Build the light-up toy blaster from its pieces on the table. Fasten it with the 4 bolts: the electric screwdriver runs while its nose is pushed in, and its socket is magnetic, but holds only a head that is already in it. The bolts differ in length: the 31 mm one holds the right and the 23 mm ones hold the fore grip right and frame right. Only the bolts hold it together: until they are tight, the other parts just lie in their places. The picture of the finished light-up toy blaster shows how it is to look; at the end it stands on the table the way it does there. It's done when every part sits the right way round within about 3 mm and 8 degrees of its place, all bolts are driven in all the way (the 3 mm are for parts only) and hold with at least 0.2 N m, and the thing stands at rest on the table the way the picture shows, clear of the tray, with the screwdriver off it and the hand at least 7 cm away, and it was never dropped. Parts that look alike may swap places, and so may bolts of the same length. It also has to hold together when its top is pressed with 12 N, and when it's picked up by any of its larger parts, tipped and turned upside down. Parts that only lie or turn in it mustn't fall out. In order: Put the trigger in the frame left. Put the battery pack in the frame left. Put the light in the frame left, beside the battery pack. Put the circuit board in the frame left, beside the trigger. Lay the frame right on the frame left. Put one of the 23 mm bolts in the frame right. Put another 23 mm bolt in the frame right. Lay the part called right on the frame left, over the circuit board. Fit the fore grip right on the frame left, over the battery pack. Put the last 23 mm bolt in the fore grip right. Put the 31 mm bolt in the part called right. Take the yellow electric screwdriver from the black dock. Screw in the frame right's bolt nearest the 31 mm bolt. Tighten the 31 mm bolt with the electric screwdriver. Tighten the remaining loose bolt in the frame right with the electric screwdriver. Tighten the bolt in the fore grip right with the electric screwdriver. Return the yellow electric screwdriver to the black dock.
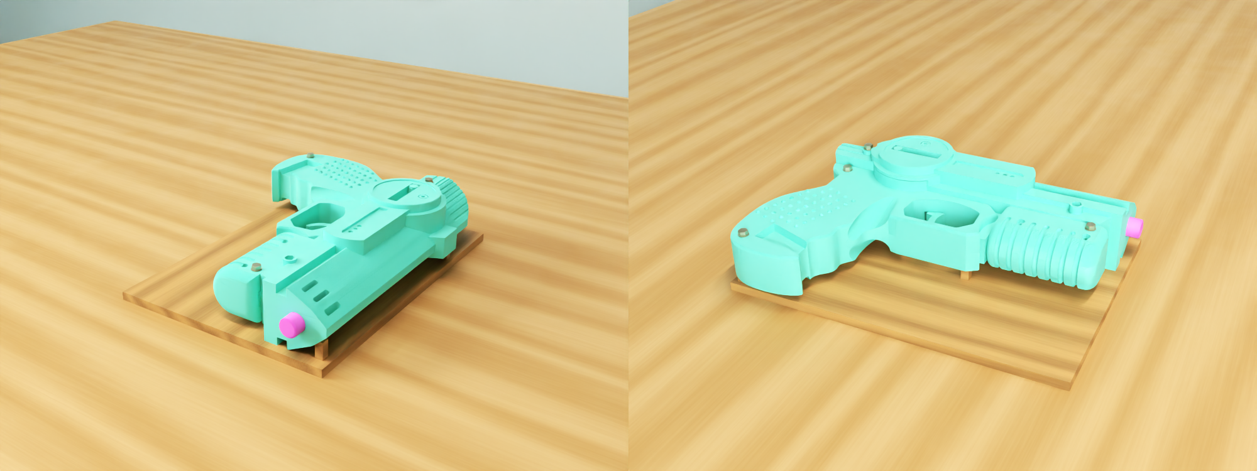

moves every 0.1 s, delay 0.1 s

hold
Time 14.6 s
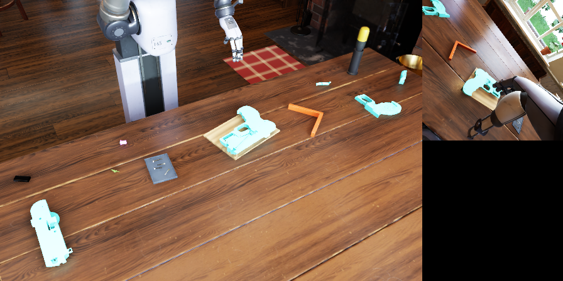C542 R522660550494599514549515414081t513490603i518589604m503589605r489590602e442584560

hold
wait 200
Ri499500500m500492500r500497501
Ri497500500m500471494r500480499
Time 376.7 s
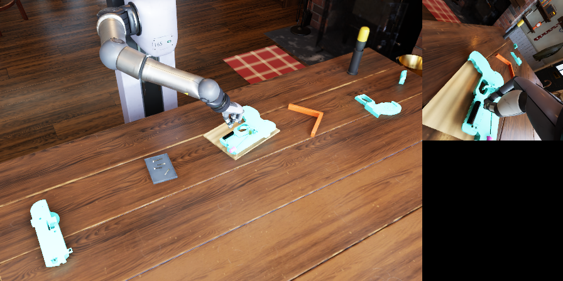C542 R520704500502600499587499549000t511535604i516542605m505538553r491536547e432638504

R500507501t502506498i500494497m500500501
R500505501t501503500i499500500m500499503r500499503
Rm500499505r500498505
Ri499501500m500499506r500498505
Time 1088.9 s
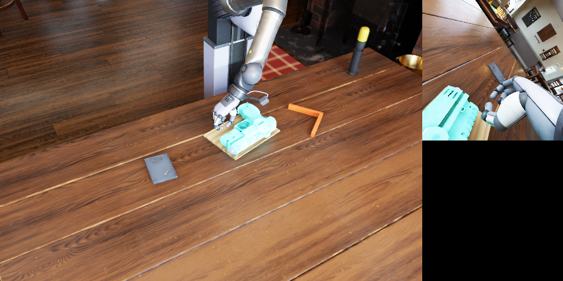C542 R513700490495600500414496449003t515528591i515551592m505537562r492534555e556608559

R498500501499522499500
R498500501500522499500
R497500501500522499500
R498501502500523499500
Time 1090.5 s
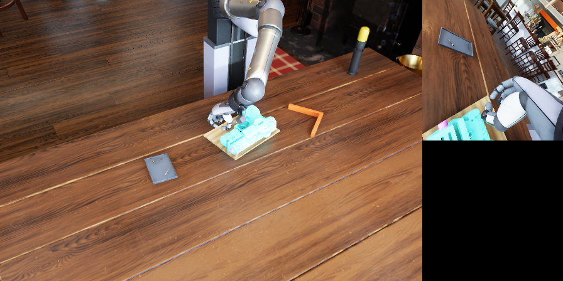C542 R509701491499600502408498540003t515528591i515551592m505537562r492534555e550623548

hold
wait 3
B500497500
B500487500
B499472500
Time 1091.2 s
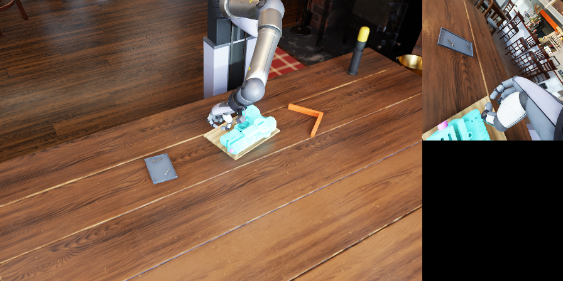C542 R509701491499600502408498540003t515528591i515551592m505537562r492534555e550623548

B498457500
B498447499
B498443499
B498444500
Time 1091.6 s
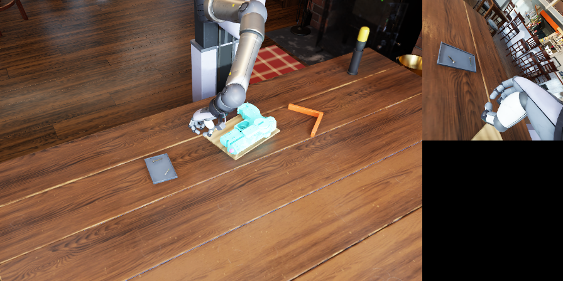C542 R491701482499600502408498540003t515528591i515551592m505537562r492534555e535623540

B498449500
B499458500
B499472499
B500487500
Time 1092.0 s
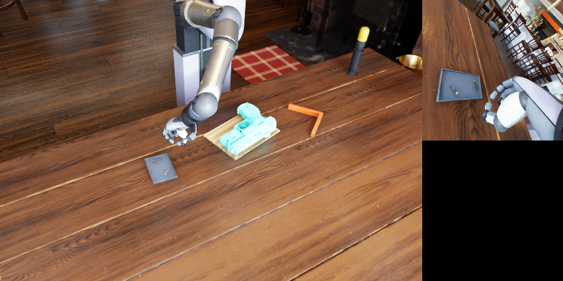C542 R473702472499600502408499540003t515528591i515551592m505537562r492534555e516623530

hold
hold
hold
hold
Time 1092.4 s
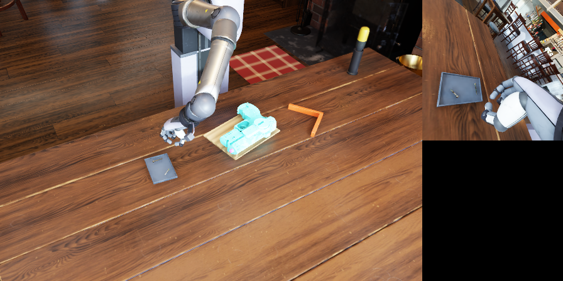C542 R473701472499600502408498540003t515528591i515551592m505537562r492534555e513623528

hold
hold
hold
hold
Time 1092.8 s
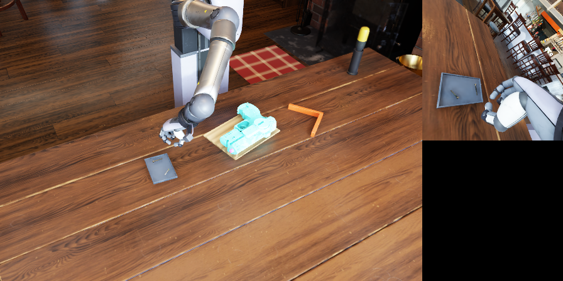C542 R472701472499600502408498540003t515528591i515551592m505537562r492534555e513623528

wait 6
R501505501
R501515501
R501522500
R500523500
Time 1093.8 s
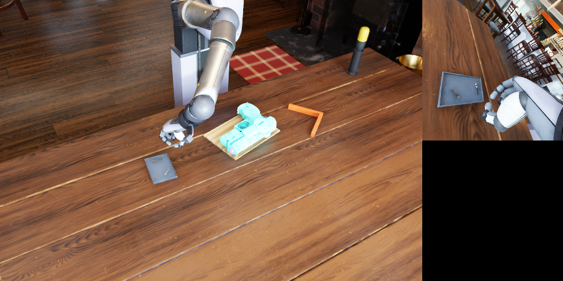C542 R472703472499600502408498540003t515528591i515551592m505537562r492534555e513625528

R500517500499500500500
hold
hold
hold
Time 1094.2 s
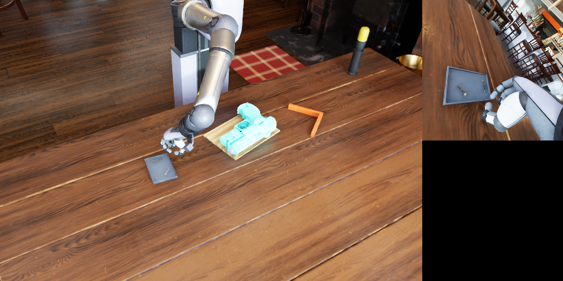C542 R472710471499600502408499540003t515528591i515551592m505537562r492534555e512629526

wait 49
R499501499
R495506491500501500500
R491512484500503500500
R489515480500503500500
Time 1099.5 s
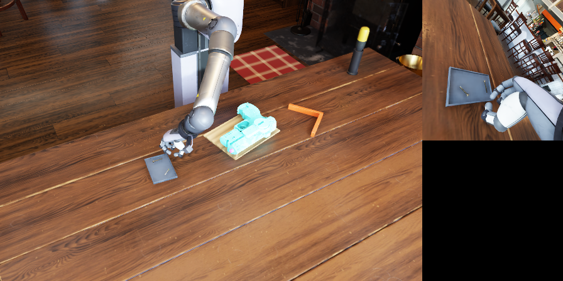C542 R471712469499600502409499541003t515528591i515551592m505537562r492534555e511630525

R490515482500503500500
R492512485
R495510490500502500500
R497509494
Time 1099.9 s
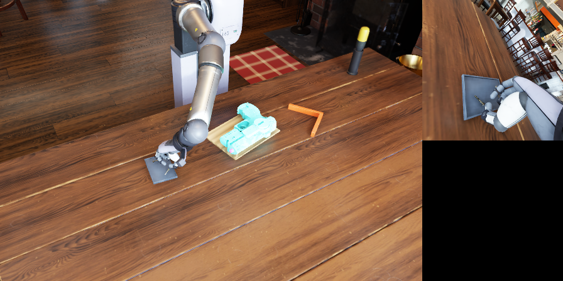C542 R467717463499600502410498544003t515528591i515551592m505537562r492534555e503640521

R499507498
R500504500499500500500
hold
hold
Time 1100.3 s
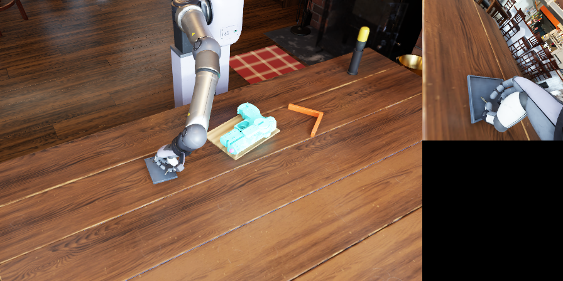C542 R467720462499600502411498545003t515528591i515551592m505537562r492534555e499644520

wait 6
R501500501
R501501501
R500502502
R500502502
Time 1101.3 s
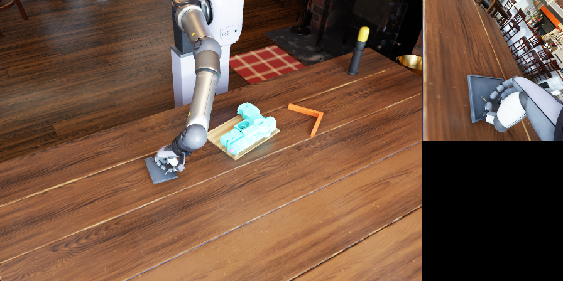C542 R467720462499600502411498545003t515528591i515551592m505537562r492534555e500645520

R500502502
R500502502
R500502501
R500503501
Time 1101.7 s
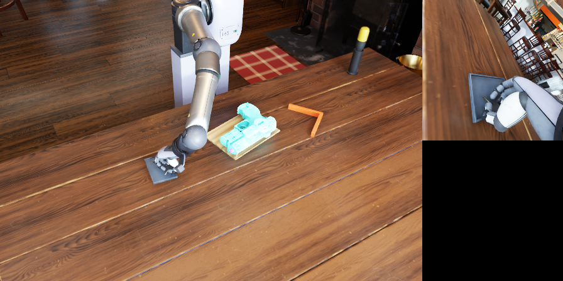C542 R467721462499600502411498545003t515528591i515551592m505537562r492534555e500645520

R500499501
Ri499500500
hold
hold
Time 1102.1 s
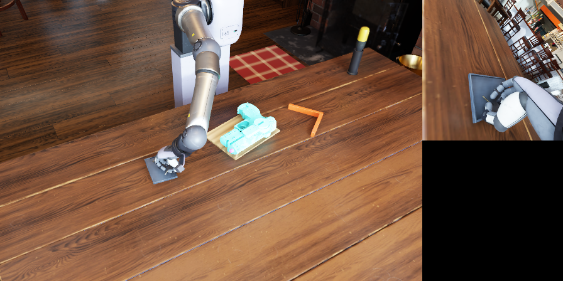C542 R467721462499600502411499545003t515528591i515550591m505537562r492534555e499645520

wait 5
R499499501
R498499502
R496499503t500499499
R496499504
R495499504
